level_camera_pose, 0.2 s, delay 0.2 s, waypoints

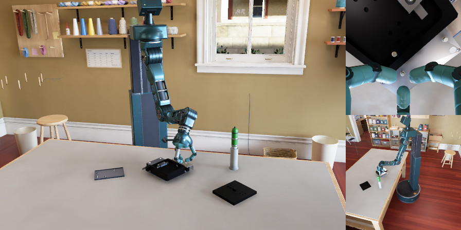R 32 731 1499, -1 100 1, 53 0 85, 20, tips 0 -18 136, 15 9 137, -16 9 136. Base. Camera 1548, -1 30 95, 100 3 0
R508683625499600501553500585020t500500500i500500500m500500500 B500500500

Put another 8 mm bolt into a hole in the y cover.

R486680622501600498571501571020t500499500
